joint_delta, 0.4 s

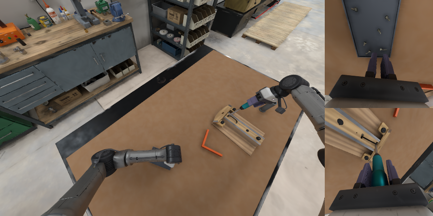R joints 70 60 -73 57 106 -85 -6, 570 -527 226, 2 40 -92, -1 92 40, 37. L joints 36 10 -82 107 37 -100 -31, 292 -52 42, 0 0 -100, 88 -48 0, 14. Torso joints 388. Base. Head 0 60. Camera 226 0 760, 50 0 -87, 0 -100 0

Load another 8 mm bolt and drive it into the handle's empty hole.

R498501503500505504498463 L501500500499500500499500 B500500500
